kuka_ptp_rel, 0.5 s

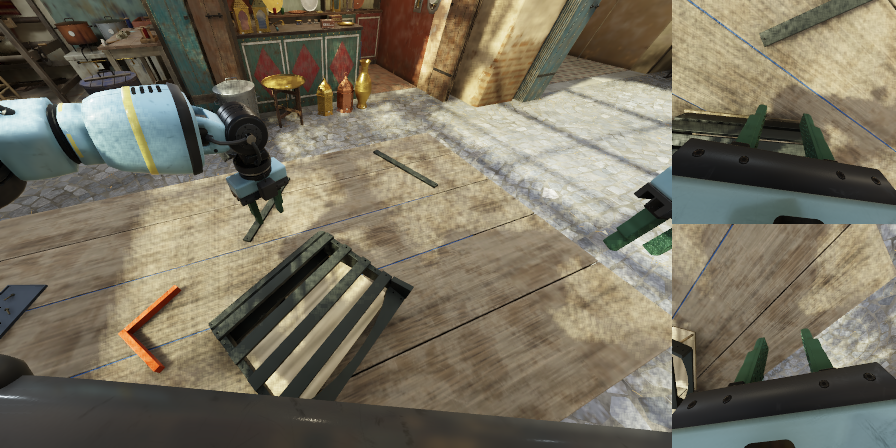R joints 98 74 -48 108 -88 113 -142, 432 -440 255, 0 0 -100, -9 -100 0, 46. L joints 130 34 -110 89 -80 78 -81, 561 193 143, 0 0 -100, 72 -69 0, 46. Torso joints 393. Base. Head 4 49. Camera 197 5 534, 66 5 -75, 7 -100 0

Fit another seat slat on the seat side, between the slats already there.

L: PTP_REL {A1 -3.96, A2 2.85, A3 3.41, A4 -12.50, A5 -1.22, A6 2.89, A7 -56.75}
